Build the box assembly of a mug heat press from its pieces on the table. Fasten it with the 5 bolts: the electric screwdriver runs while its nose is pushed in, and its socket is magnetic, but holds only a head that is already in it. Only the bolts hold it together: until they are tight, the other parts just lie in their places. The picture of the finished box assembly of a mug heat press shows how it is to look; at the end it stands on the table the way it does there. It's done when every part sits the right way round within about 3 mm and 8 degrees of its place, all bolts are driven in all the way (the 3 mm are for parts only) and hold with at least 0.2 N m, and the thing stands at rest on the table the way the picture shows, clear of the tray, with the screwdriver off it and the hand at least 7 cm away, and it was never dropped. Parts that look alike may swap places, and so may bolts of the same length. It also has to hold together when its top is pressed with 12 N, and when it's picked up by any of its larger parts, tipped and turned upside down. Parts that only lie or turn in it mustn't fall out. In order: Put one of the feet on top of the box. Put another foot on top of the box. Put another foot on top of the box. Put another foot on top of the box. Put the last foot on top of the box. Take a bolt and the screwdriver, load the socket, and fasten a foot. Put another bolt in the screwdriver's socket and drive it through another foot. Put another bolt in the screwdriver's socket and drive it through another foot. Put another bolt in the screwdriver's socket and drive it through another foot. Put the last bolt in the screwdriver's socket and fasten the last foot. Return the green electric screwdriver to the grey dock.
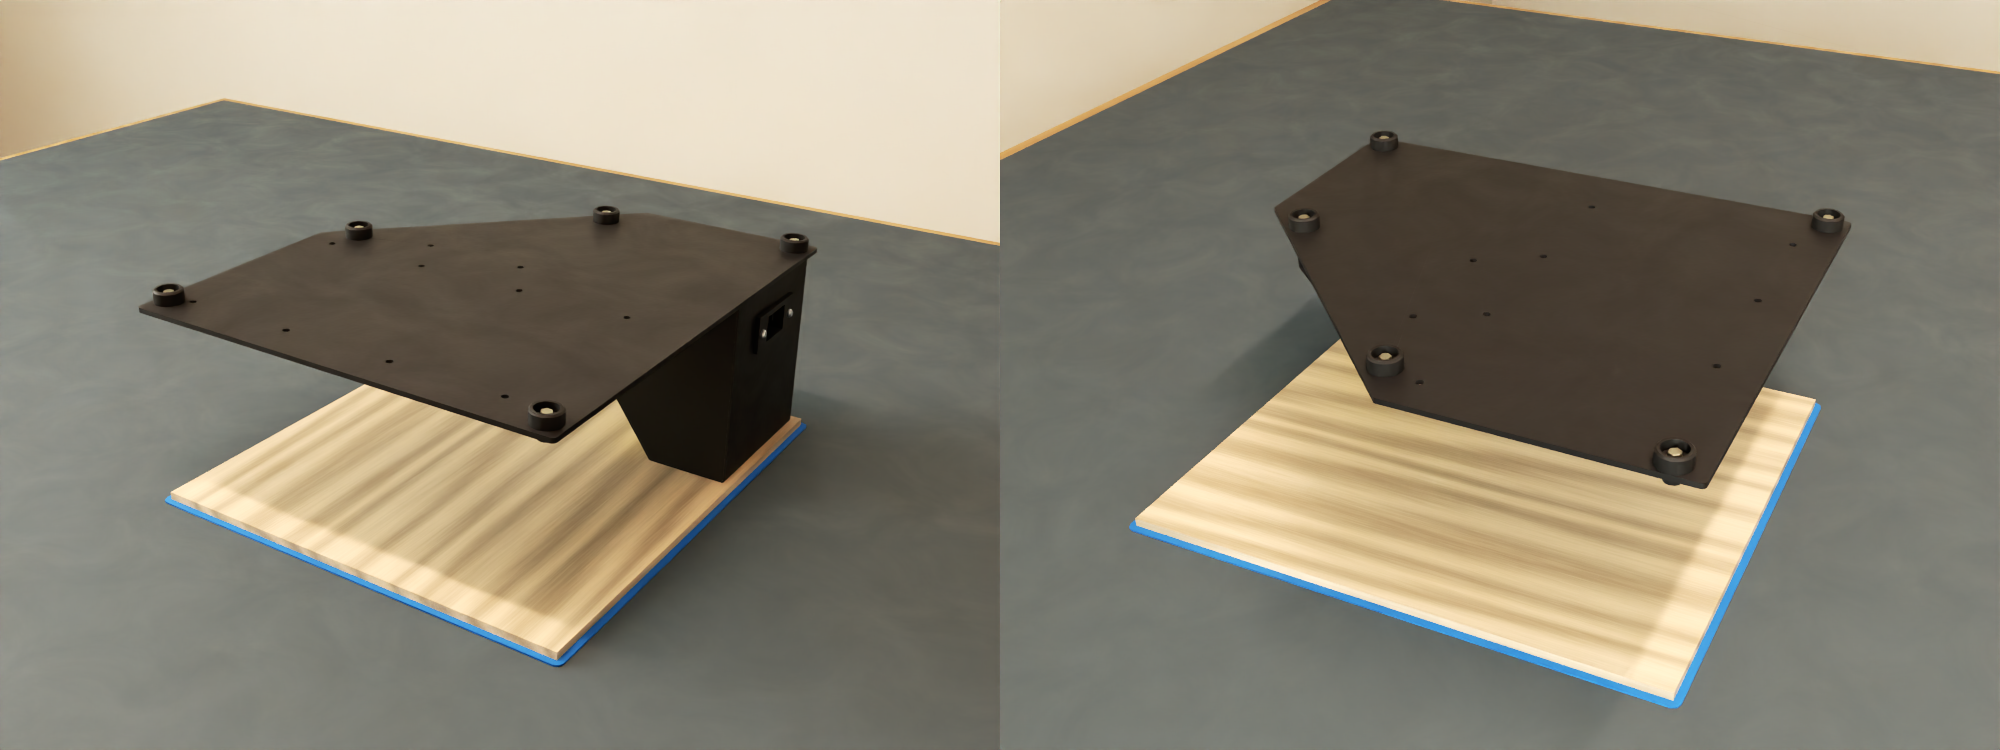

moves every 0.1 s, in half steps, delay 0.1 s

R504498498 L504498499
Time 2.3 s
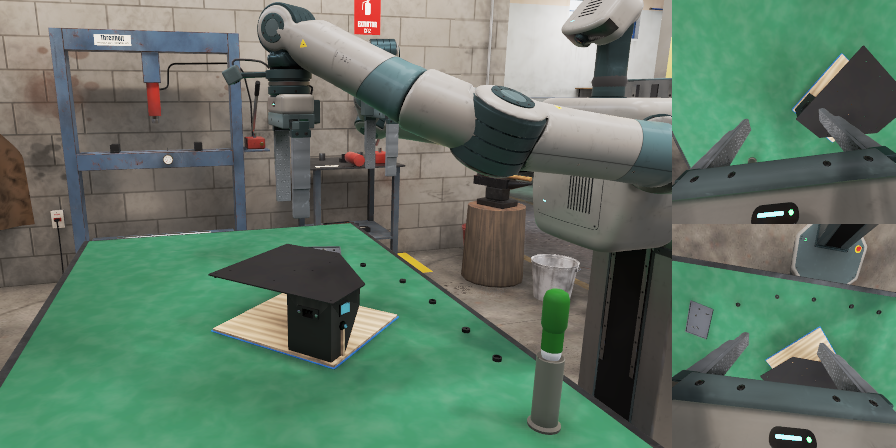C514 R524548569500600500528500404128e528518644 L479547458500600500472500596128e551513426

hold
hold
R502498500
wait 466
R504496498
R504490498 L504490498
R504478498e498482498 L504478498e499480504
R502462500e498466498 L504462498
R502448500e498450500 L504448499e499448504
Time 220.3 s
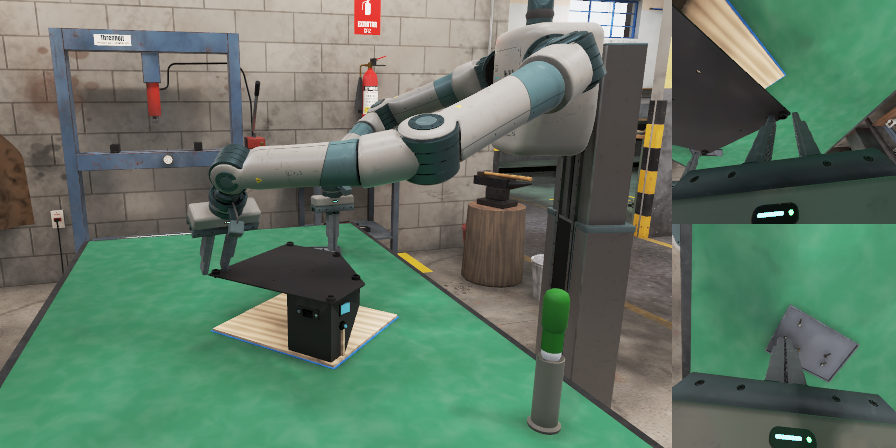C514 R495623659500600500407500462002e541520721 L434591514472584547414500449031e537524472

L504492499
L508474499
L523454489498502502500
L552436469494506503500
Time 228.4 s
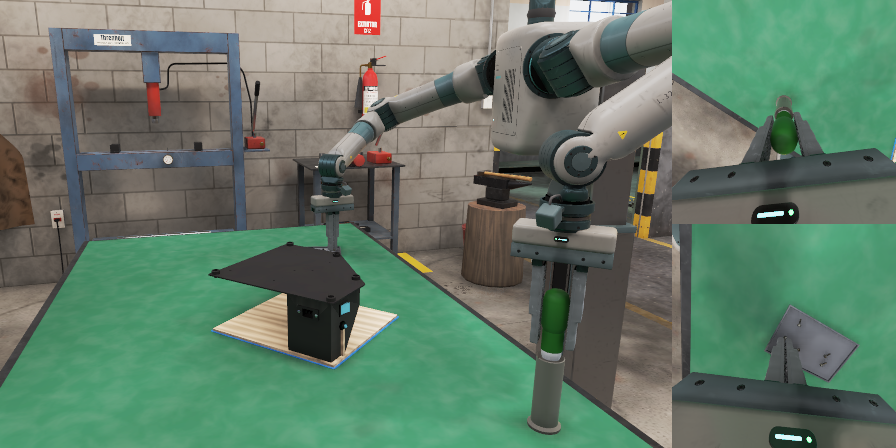C514 R495623658500600500407500462002e541519720 L576590427500600500412500548036e644471428

L501498504500500500490
hold
hold
hold
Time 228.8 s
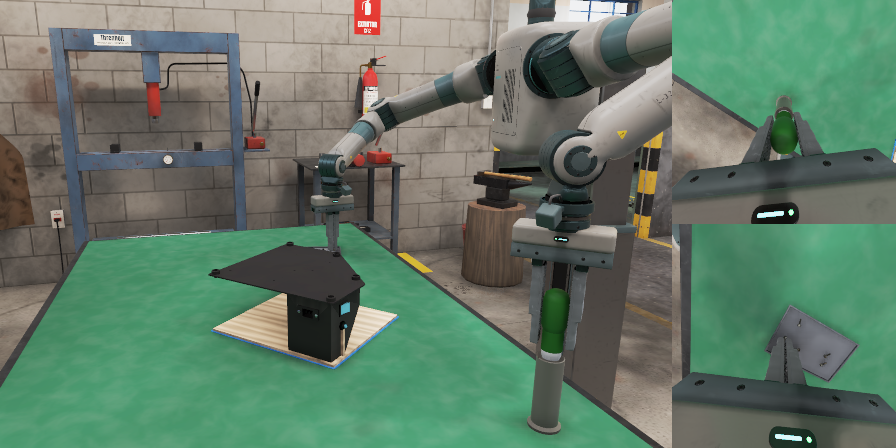C514 R495623658500600500407500462002e541519720 L576590427500600500412500548036e644471428

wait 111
R502492502 L501486504
R502480502 L501466504e519496506
R505464489498500498500 L502430502500500502500
R511454472494500497500 L504396501
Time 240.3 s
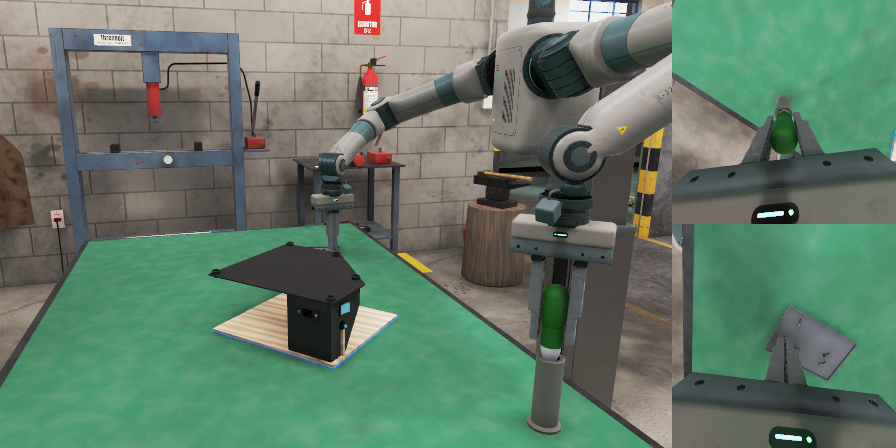C514 R495621658500600500407500462002e541518721 L575588427500600500412500548036e644471428

R516454452487498494500 L504372499
R518464439483498490500 L504368501e547470520
R520472433478498489500 L492384513502502500500
R520478433476500487500 L472408534506506499500
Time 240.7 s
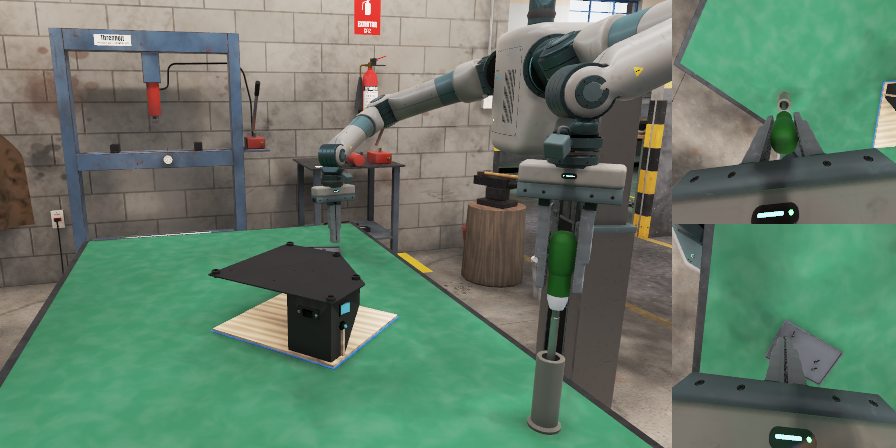C514 R497614650505600492408501461002e540516721 L576566427499600500412500548036e653465432

R520482435474500489500 L451450557508510499500
R518484437472500487500 L435490573510512499500
R517486441472498489500 L426522584512514498500
R517488443474498487500 L425534590512516498500
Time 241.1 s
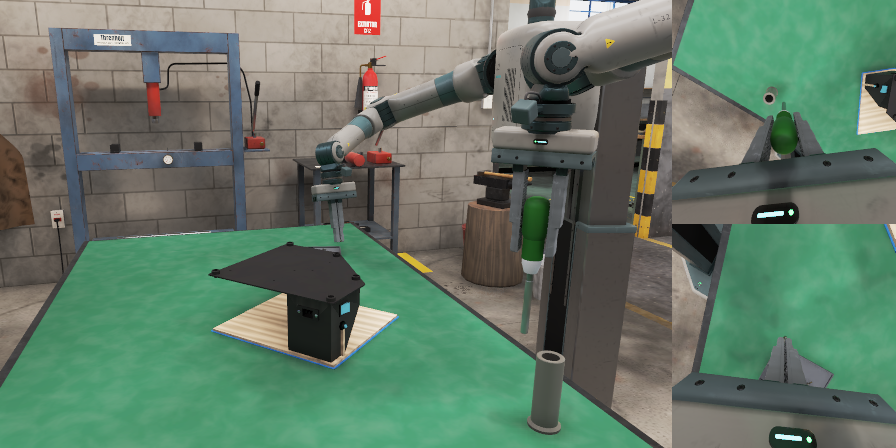C514 R500611639511597479408502461002e539518719 L569558435500600504415498552036e650466431

R517490445474498489500 L426536594510516499500
R519492447474498489500 L430534596510516501500
R518492449474500489500 L430532598510516501500
R516490450474500489500 L430528602510518501500
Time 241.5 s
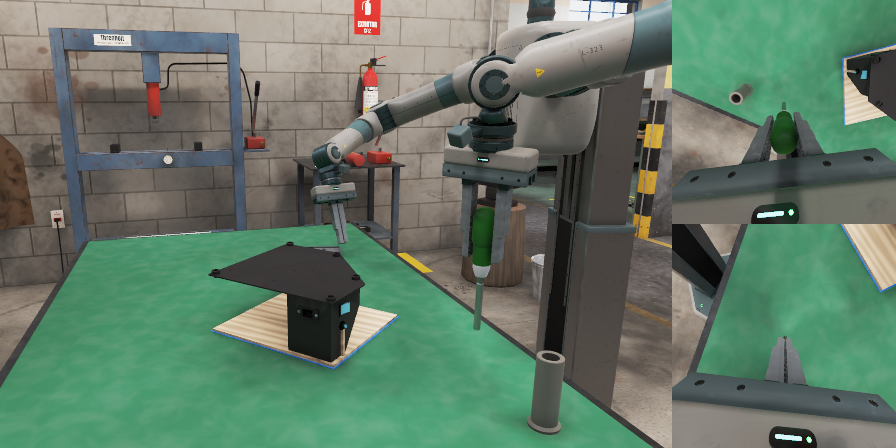C514 R503609628519591463409502459002e540521718 L553566453502599511421495561036e634475425

R516490450474500487500 L431524604508518499500
R514490450472498489500 L431520606508520499500
R516492450472498489500 L434516609506520499500
R516492450474500489500 L436512613506522501500
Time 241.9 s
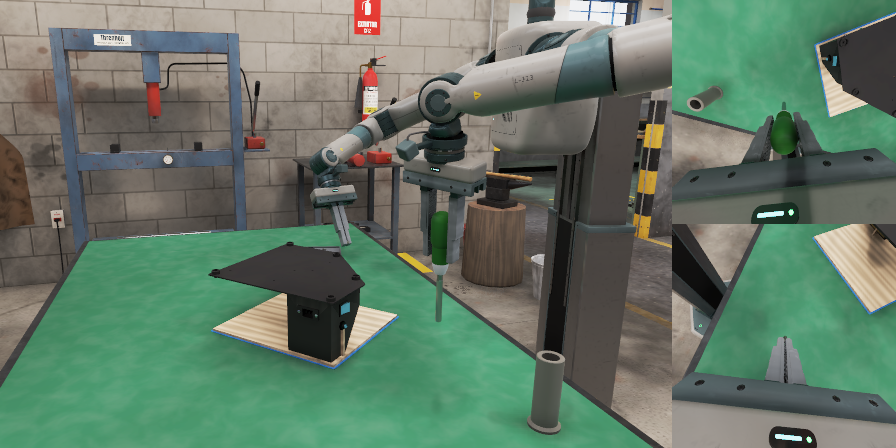C514 R505608619525582450409503458002e540526716 L541571471505599516429492569036e615486424

R518490449474500489500 L439506617506522501500
R516490450474500489500 L443500620506522501500e377562530
R516488450474498489500e501532478 L445496620504524501500
R516490452474498489500 L449490620502524502500e373548547
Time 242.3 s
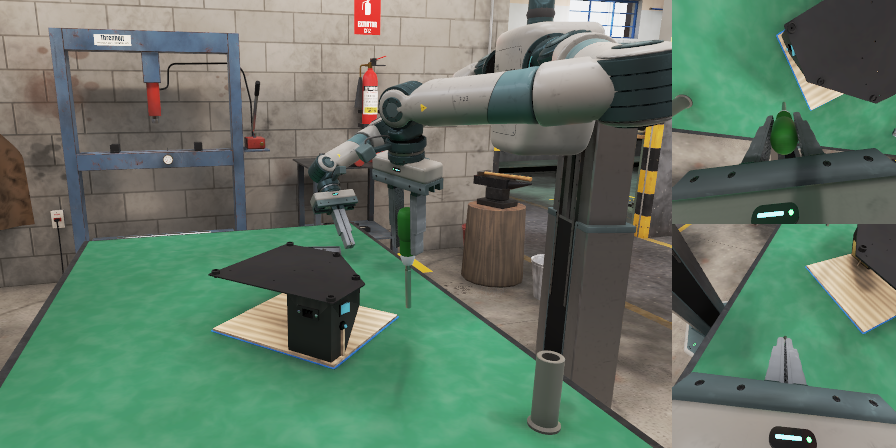C514 R508607609531572438409502458002e541532713 L530573491507598519438490578036e595499427

R516486452472500489500 L453484621500526502500
R520490449474500489500 L459484622500526502500
R519488447474500489500 L464478624499526504500
R517488447474500489500 L470474623499526504500
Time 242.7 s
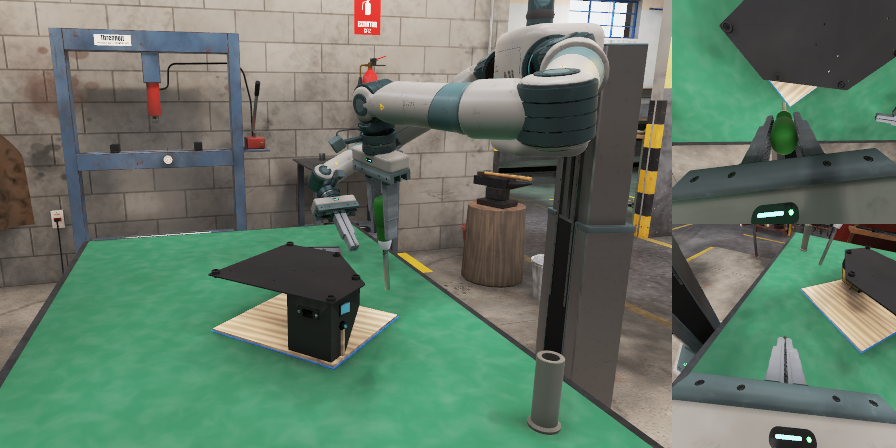C514 R511605600536559428410502457002e542539709 L521571512509598517452489587036e573507435

R517488445472500489500 L476470624497528504500
R519488443472500489500e507540459 L480466624495528507500
R520486439474500489500 L486462623493530507500
R520486437474500489500 L490458622493530509500
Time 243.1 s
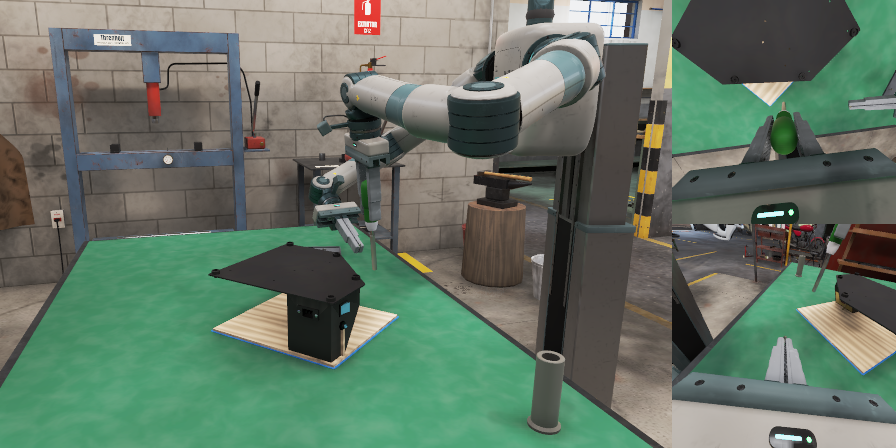C514 R514603590540544419410501456002e544546704 L516566534509599513468491594036e553511449

R522486433474500489500 L496454622491530509500
R521484429474500489500 L502452621491530511500
R522484433477500491500 L506454612489528511500e410460613
R520484439481500492500 L511462599491526511500e424442601
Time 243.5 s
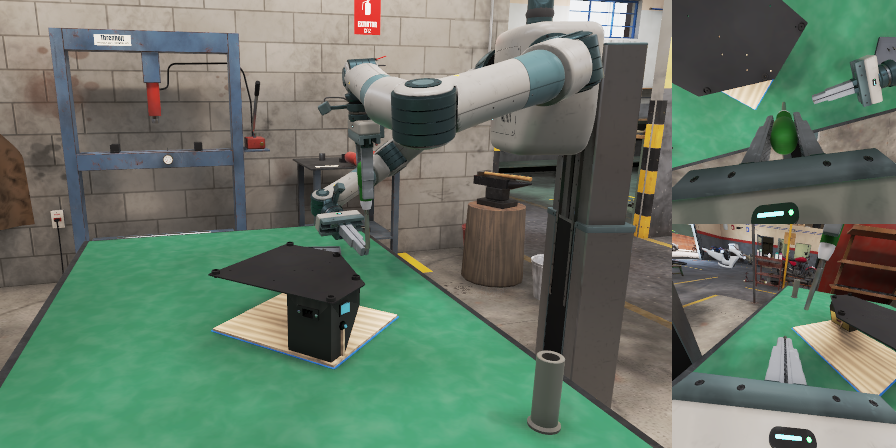C514 R517601578543528414410501456002e545554695 L515559556505600506486495599036e534509469

R516486450487500496500 L512480575493520509500
R513490462491500495500 L510500547495514507500
R509494477 L507510523
R506498487 L505508507
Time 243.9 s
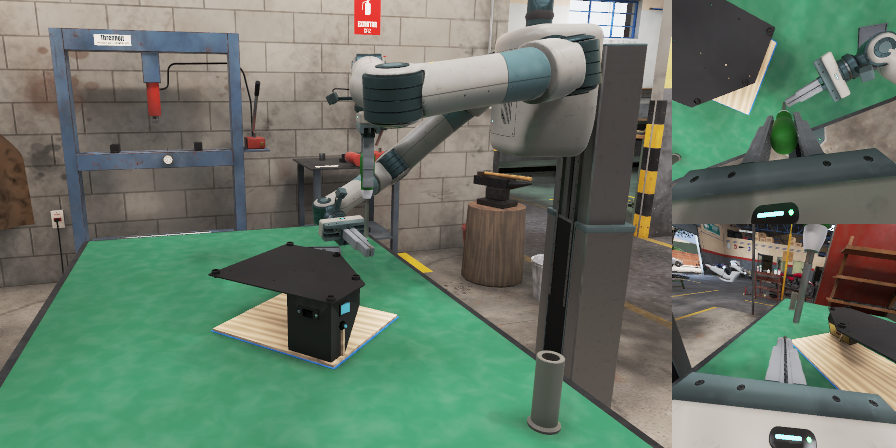C514 R519599570544520412410500455002e546560688 L516556568500600501497499600036e523502484

hold
hold
R502498502
hold
hold
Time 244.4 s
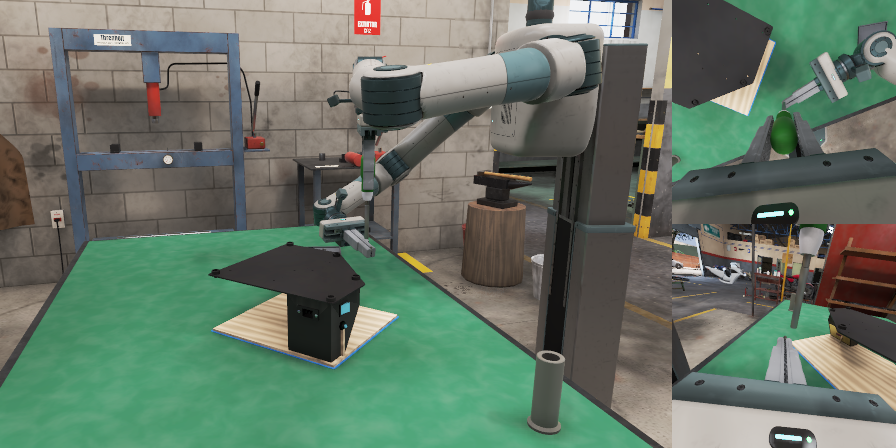C514 R520599569544519412410500456002e546560687 L517557569499600501498499600036e523503485

hold
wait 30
L506500501
L514510500
L520518501
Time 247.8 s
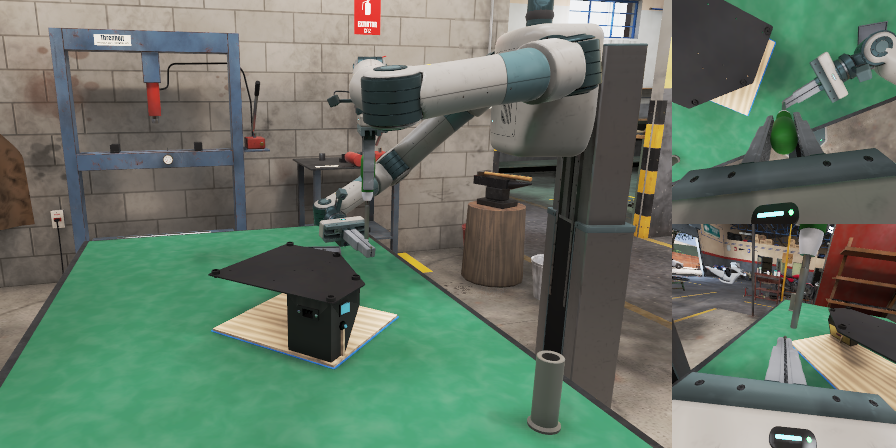C514 R520599569544519412410500455002e546560687 L517558569499600501498499600036e523503485

L520518499
L516514500
R502496500 L508510501
L504508501
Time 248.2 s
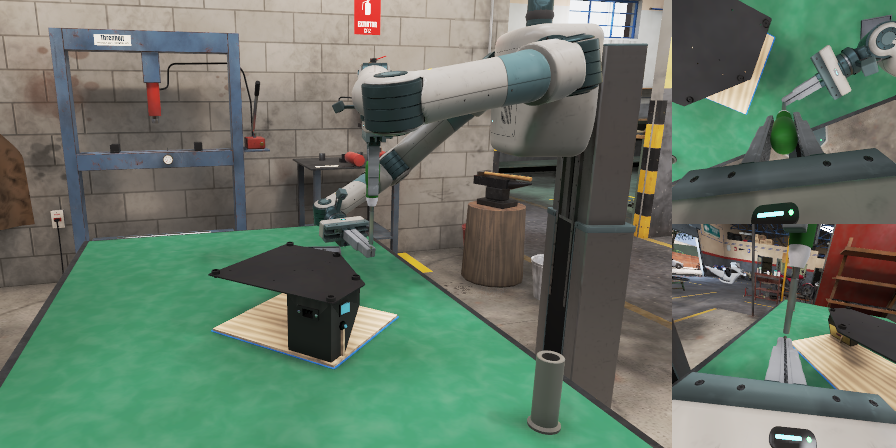C514 R520599569544519412410500455002e546560687 L520561569499600501498499600036e523505485

L502506500
L502506500
L502506500
L504506499
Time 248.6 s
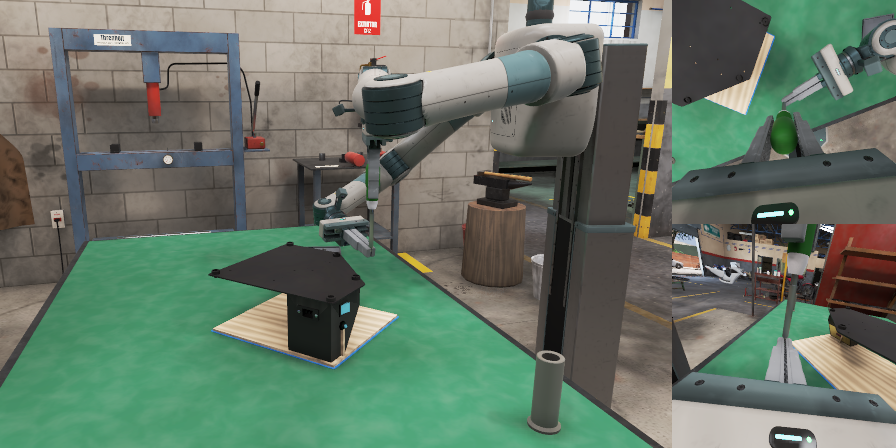C514 R520599569544519412410501455002e546560688 L520563569499600501498499600036e523507485

R502498500 L504504499
R502496500498500500500 L504504499
L502504500
R502494500496500499500 L502506500
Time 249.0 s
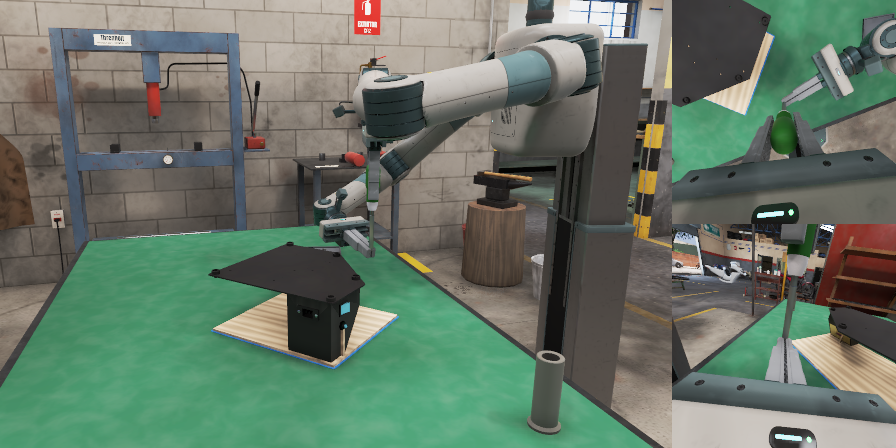C514 R520599569544519412410500455002e546560688 L520564569499600501498499600036e524507485

R502494500492500497500
R504494498485500494500
R504494498481500490500 L504504499
R504494498481500490500e514520466
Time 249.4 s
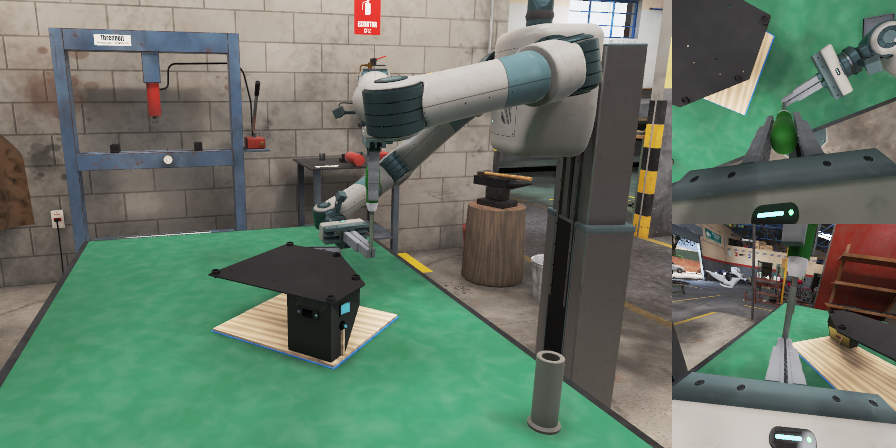C514 R520599569544514411411500455002e547562686 L520564569499600501498499600036e524507485

R504494498481500490500
R504494498485502494500
L502500500
L502496500
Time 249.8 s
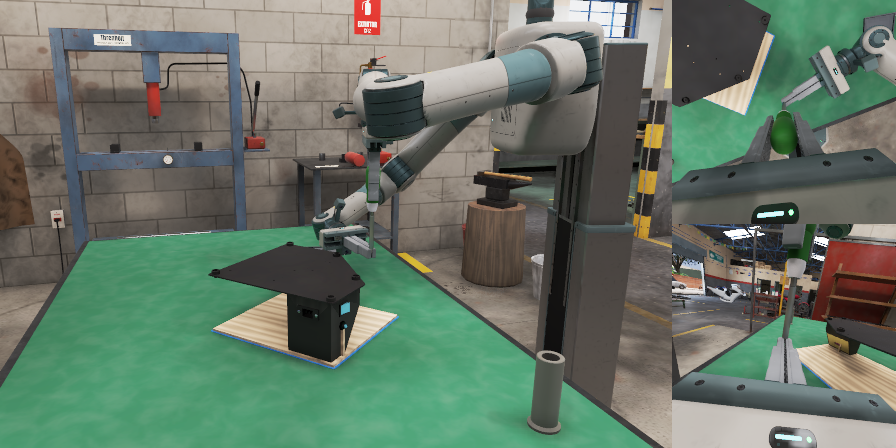C514 R520599568544503410410500456002e549565681 L520564569499600501498499600036e524507485

R502494500498500498500 L502494500
L502494500
hold
hold
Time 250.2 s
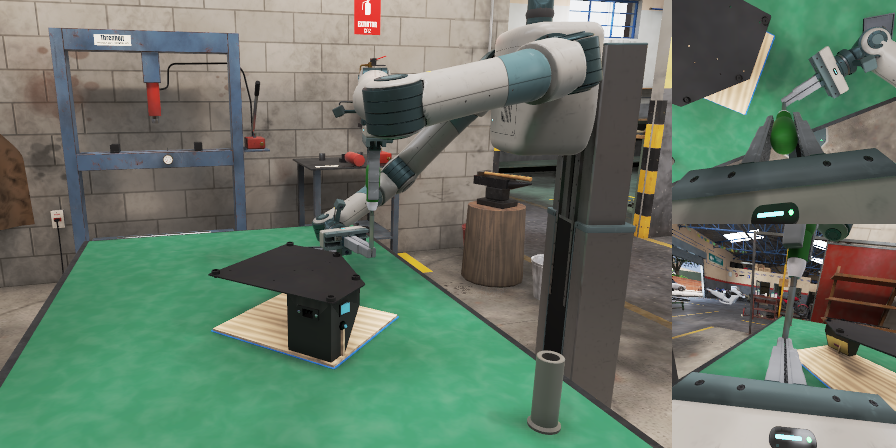C514 R520599568544502410410500456002e550566681 L520563569499600501498499600036e524507485

hold
hold
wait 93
R502498500500500500514
hold
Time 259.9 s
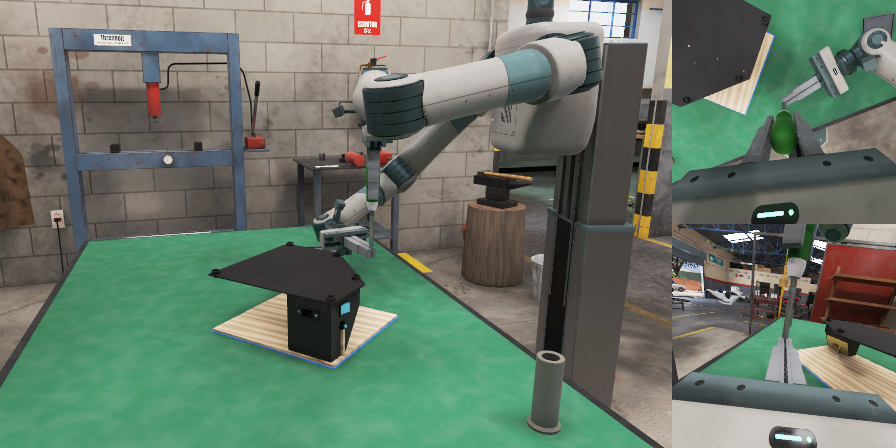C514 R520599568544502410410500456002e550566681 L520563569500600501498499600036e524507485

hold
hold
R501500506 L502494502
R495504521 L502488502
R492506545504500499500 L500478500
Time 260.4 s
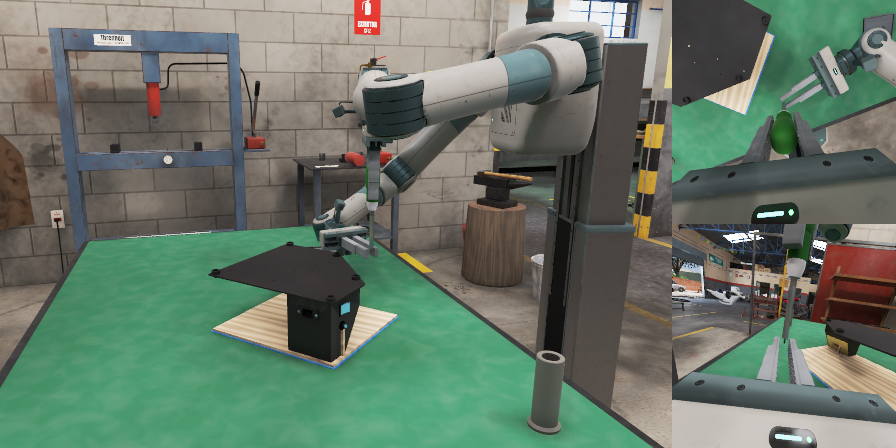C514 R520599568544501410410500456016e550566681 L520563569500600501498499600036e524507485

R500496577516500496500 L490468499500502500500
R511480601527500490500 L478462499500504500500
R524468608537502487500 L466464500500508500500
R529462601540504485500e506420626 L458470499498510500500
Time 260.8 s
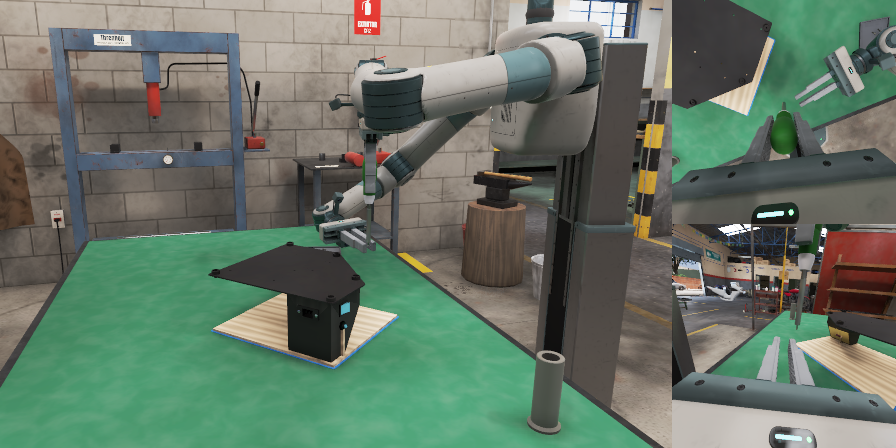C514 R519598579544507410410506456016e551562691 L518559568500600501499499600036e523504485

R532462591542506484500 L453476498498512500500
R531462583542508484500 L449480497500512502500
R530464577542508484500 L449482495500514502500
R528464573543510486500 L451484494500516502500
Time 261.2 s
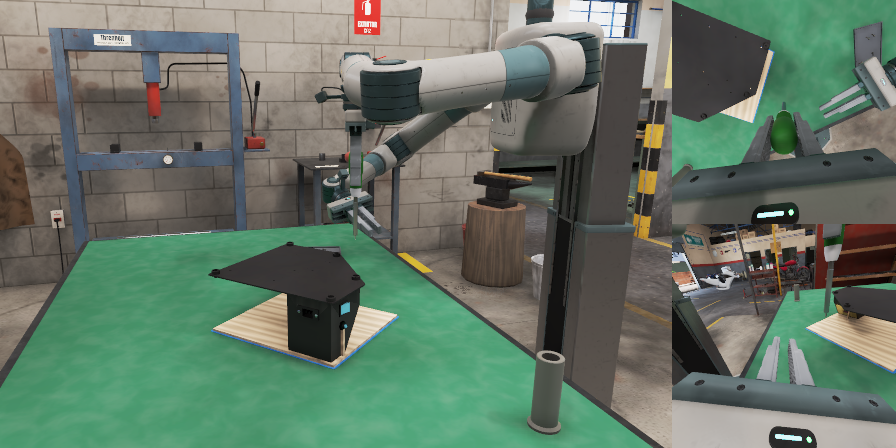C514 R525591598542529414410527465016e553547713 L508555568500600500507500600036e522501486

R525466571543510486500 L451484496500518502500
R521468572541512487500 L449486497500518502500
R517472570541514487500 L449486497500518502500
R513476571541516489493 L447486497500518500500
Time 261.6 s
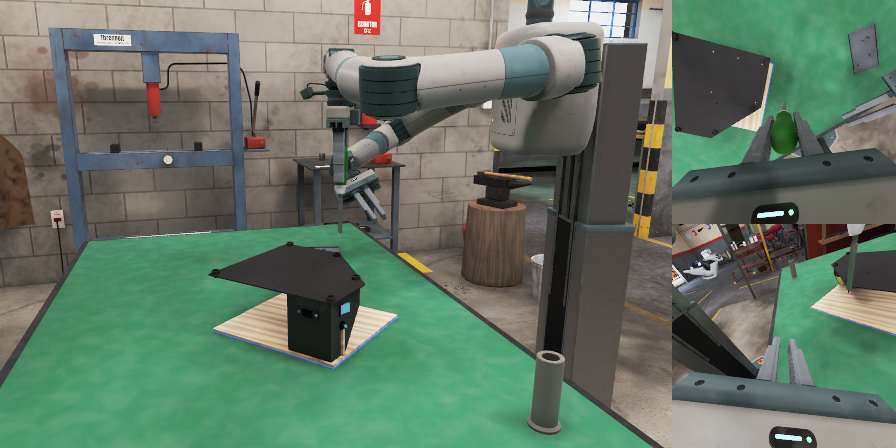C514 R529586611539547421411541481016e555532727 L499553568500600500518500598036e521499487

R509482569541518489500 L449486497500518500500
R501488568541518491500 L449488495500518502500
R493496568539520491500e503442524 L449490495500518502500
R486504564539520491500 L449490495500518502500
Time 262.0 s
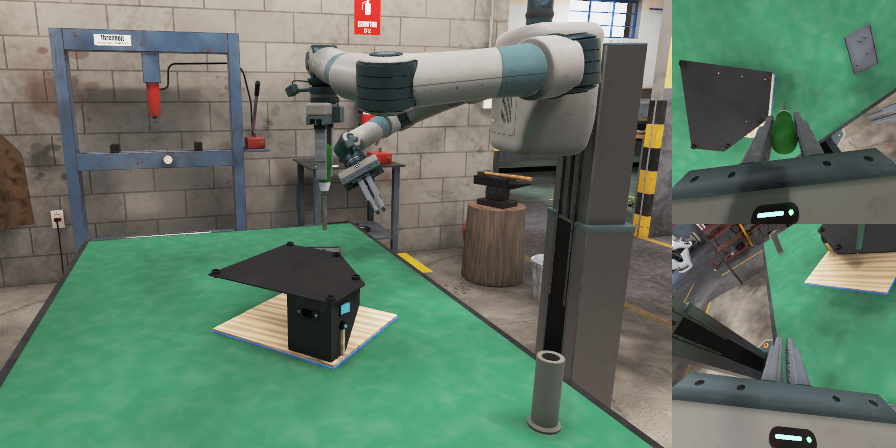C514 R529583624534563430413549503008e558519735 L489551567500600500529500596036e520497489

R479512559539522493500 L449490497500518500500
R475518556539524493500 L449490497498516502500e491484521
R468522549540526495500 L449492495498516502500
R465526545538526497500 L447492495500514502500
